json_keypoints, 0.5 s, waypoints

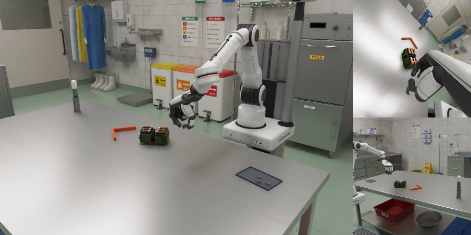R 586 -64 124, -12 -2 -99, -9 -100 3, 1, tips 24 50 154, 25 83 157, 9 62 105, -14 57 94, -30 56 84. Base. Camera 1534 721 598, -71 -62 -33, -65 76 -1
{"arm": {"points": [600.6, -62.1, 243.4, 587.0, -53.9, 124.0, 585.1, -74.6, 124.6], "thumb": [24.3, 50.1, 154.4], "index": [25.4, 82.9, 156.8], "middle": [9.2, 61.6, 105.1], "ring": [-13.8, 56.9, 93.5], "little": [-30.4, 55.6, 84.2]}, "base": [0.0, 0.0, 0.000]}

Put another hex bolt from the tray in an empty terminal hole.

{"arm": {"points": [586.5, 124.2, 220.7, 570.6, 133.1, 101.7, 570.3, 112.5, 101.9], "thumb": [24.4, 50.1, 154.3], "index": [25.1, 83.1, 156.5], "middle": [9.1, 61.5, 105.1], "ring": [-13.8, 56.9, 93.6], "little": [-30.2, 55.6, 83.7]}, "base": [0.0, -0.1, 0.000]}
